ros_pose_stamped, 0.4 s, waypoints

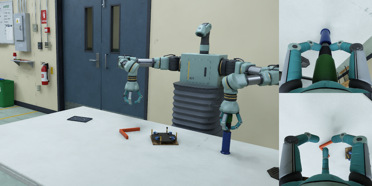R 441 -300 148, -1 0 -100, 8 100 0, 36, tips 0 -26 132, 22 13 132, -23 13 132. L 490 340 126, 0 0 -100, -57 -82 0, 23, tips 0 19 132, 17 -10 131, -17 -10 132. Base. Camera 1809 721 538, -80 -57 -18, -58 81 3
right_pose: {position: {x: 0.4408, y: -0.3002, z: 0.1477}, orientation: {x: -0.038, y: -0.999, z: -0.001, w: 0.003}}
right_gripper: {position: 0.0358}
right_thumb: {thumb_x: 0.0000, thumb_y: -0.0261, thumb_z: 0.1324}
right_index: {index_x: 0.0222, index_y: 0.0129, index_z: 0.1324}
right_middle: {middle_x: -0.0225, middle_y: 0.0130, middle_z: 0.1324}
left_pose: {position: {x: 0.4895, y: 0.3400, z: 0.1255}, orientation: {x: 0.954, y: -0.298, z: 0.001, w: 0.001}}
left_gripper: {position: 0.0235}
left_thumb: {thumb_x: 0.0000, thumb_y: 0.0195, thumb_z: 0.1317}
left_index: {index_x: 0.0174, index_y: -0.0100, index_z: 0.1313}
left_middle: {middle_x: -0.0168, middle_y: -0.0101, middle_z: 0.1317}
base: {forward: 0.0000, left: 0.0000, turn_left: 0.000}

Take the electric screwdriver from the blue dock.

right_pose: {position: {x: 0.4403, y: -0.3004, z: 0.1480}, orientation: {x: -0.038, y: -0.999, z: -0.001, w: 0.002}}
right_gripper: {position: 0.0361}
right_index: {index_x: 0.0228, index_y: 0.0135, index_z: 0.1324}
right_middle: {middle_x: -0.0226, middle_y: 0.0133, middle_z: 0.1324}
left_pose: {position: {x: 0.4900, y: 0.3404, z: 0.1925}, orientation: {x: 0.953, y: -0.302, z: 0.001, w: 0.001}}
left_gripper: {position: 0.0088}
left_thumb: {thumb_x: 0.0000, thumb_y: 0.0035, thumb_z: 0.1197}
left_index: {index_x: -0.0046, index_y: 0.0025, index_z: 0.1131}
left_middle: {middle_x: 0.0052, middle_y: 0.0029, middle_z: 0.1127}
